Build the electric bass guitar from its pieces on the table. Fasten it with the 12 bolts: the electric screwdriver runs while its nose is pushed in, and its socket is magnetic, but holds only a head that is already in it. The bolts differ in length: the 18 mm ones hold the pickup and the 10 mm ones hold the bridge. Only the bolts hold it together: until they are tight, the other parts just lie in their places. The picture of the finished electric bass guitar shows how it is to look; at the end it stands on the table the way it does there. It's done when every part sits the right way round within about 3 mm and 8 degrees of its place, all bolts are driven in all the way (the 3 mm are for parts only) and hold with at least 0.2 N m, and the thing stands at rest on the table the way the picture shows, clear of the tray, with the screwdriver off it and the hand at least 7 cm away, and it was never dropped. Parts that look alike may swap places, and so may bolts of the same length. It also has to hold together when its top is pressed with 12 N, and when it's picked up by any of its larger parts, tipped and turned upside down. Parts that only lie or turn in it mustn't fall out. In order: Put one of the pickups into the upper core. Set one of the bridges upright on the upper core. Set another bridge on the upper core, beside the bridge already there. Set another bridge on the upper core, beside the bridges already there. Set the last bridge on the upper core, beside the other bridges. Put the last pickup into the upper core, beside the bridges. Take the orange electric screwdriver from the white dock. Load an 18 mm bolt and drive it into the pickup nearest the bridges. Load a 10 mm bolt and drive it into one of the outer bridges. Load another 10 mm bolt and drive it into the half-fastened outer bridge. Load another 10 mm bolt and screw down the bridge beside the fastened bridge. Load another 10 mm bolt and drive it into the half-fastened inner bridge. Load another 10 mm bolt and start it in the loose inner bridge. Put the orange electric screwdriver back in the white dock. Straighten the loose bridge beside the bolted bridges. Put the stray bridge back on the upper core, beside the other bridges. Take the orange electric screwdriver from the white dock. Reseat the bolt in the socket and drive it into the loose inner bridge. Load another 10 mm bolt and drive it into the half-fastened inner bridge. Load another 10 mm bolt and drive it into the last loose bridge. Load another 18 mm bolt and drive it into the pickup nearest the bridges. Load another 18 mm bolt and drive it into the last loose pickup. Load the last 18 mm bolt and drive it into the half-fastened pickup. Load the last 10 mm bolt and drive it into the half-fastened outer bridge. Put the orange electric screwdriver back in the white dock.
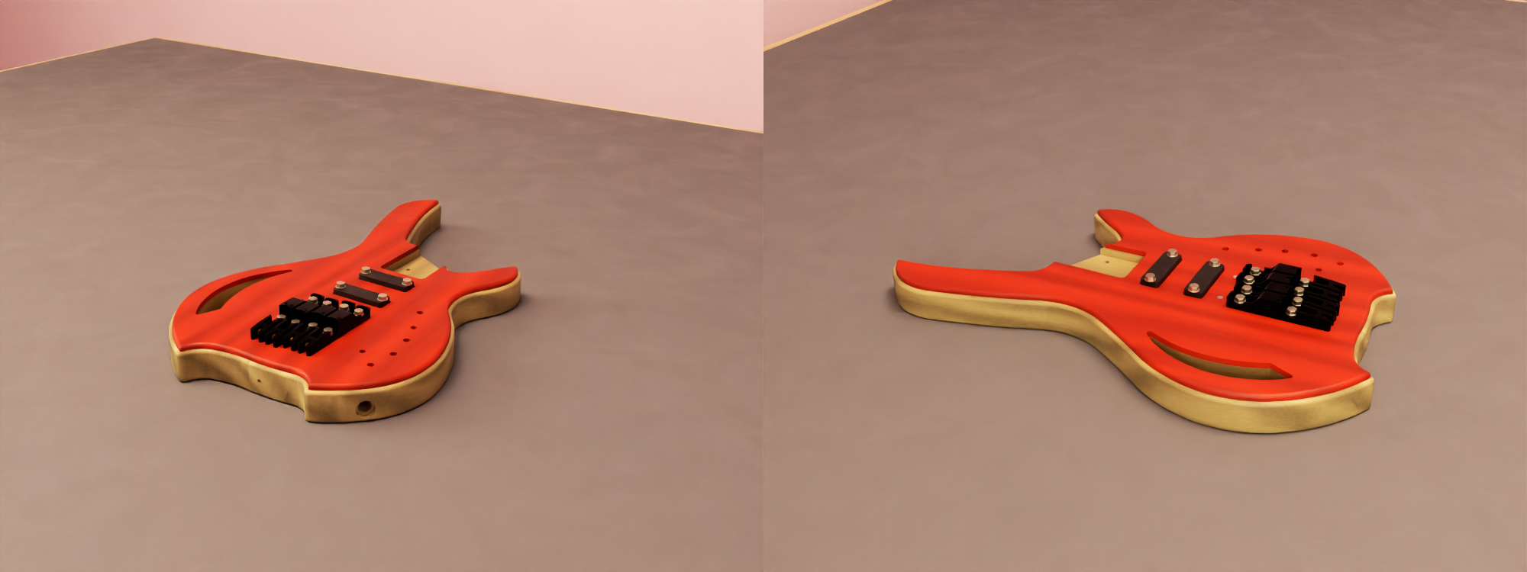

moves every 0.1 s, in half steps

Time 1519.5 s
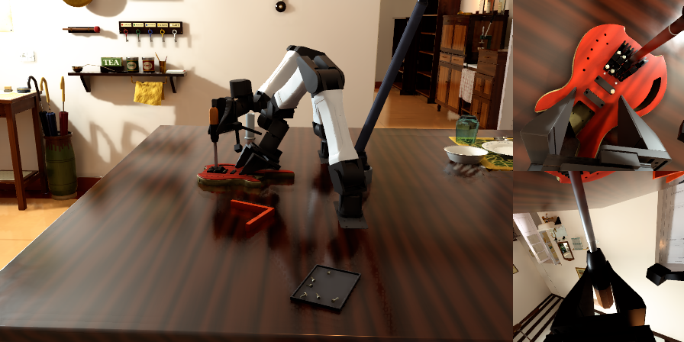C517 R468594646453507412588501453026 L490626642455588487471500596072

hold
hold
hold
hold
hold
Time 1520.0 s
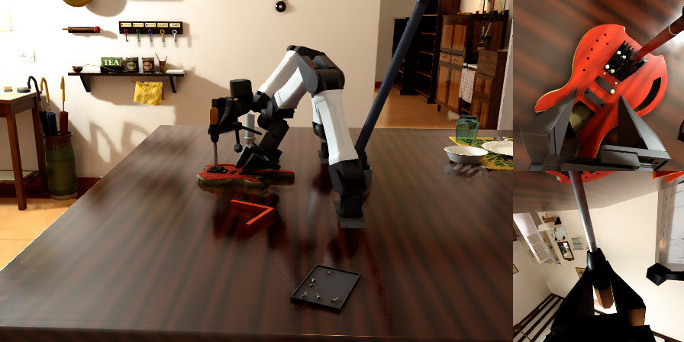C517 R468594646453507412588501453027 L490626642455588487471500596072

hold
hold
hold
hold
hold
